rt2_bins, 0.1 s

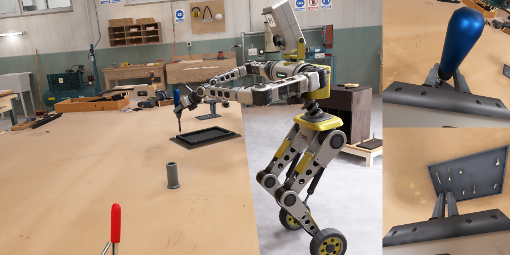R 350 -510 15, 1 0 -100, 98 18 1, 8. L 656 -81 158, 54 -66 -52, -78 -63 0, 34. Base. Camera 937 1622 521, -19 -95 -26, -97 22 -8

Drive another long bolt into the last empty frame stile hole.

0 128 128 128 128 128 128 234 128 128 128 128 128 128 198 128 128 128
